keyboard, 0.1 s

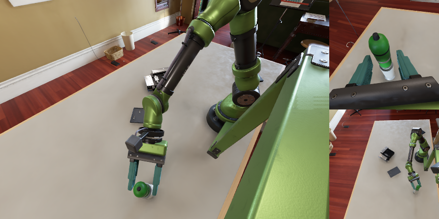R -56 372 21, -14 56 -81, -99 -1 17, 54. Camera 537, 0 81 59, 100 0 0

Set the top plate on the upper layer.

> d3 r1 w10
